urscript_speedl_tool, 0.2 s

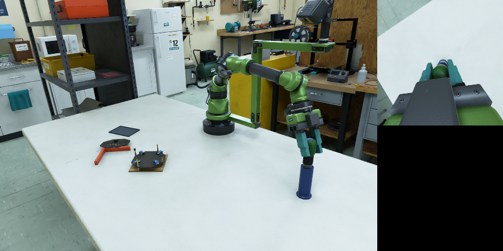R 354 418 743, 15 90 -41, -94 0 -34, 38. Camera 590, -2 38 92, 100 6 0

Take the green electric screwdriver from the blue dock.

speedl(in_tool([0.025, -0.001, -0.052, 0.00, 0.00, 0.00]), a=5)
rq_move(255)
